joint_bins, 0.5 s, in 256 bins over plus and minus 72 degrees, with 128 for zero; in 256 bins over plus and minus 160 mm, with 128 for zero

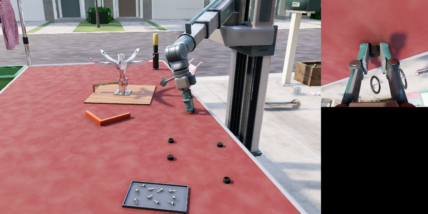R joints -51 76 137 142 17 -78 -100, 447 590 26, -24 15 -96, -54 -84 0, 18. Torso joints 694. Base. Camera 787 1658 456, -18 -91 -36, -98 20 0

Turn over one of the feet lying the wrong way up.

114 130 157 157 74 120 148 34 128 128 128 128
